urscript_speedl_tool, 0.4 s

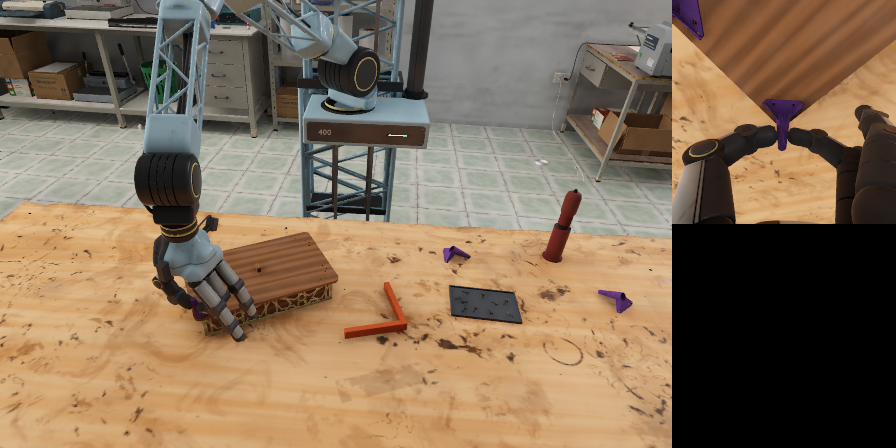R -257 614 621, -1 100 1, 94 1 -35, 11, tips 0 -20 158, 30 100 174, 0 14 160, -30 109 169. Camera 702, 1 56 83, 100 -2 0

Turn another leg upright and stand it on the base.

speedl(in_tool([0.000, 0.000, 0.000, 0.00, 0.00, 0.00]), a=5)
rq_move(209)
set_thumb([0.000, -0.023, 0.001])
set_index([0.000, 0.026, -0.016])
set_middle([0.000, 0.025, 0.001])
set_ring([0.000, 0.009, -0.008])
